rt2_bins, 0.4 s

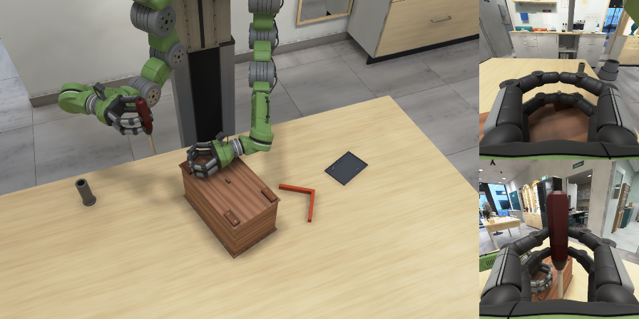R 480 -326 1195, 71 70 7, 71 -71 -3, 23, tips 19 -20 145, 18 19 145, -18 19 145, -18 -20 145. L 502 -226 982, 0 -99 -11, -100 0 -1, 0, tips 18 7 130, 18 -6 129, -18 -6 129, -18 7 130. Base. Camera 1341 -361 1988, -61 23 -76, 34 94 0

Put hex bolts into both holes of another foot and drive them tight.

0 128 128 128 128 128 128 239 128 128 128 128 128 128 128 128 128 128 128 128 129 128 127 128 128 128 255 128 128 128 128 128 128 128 128 128 128 128 128 128 128 128
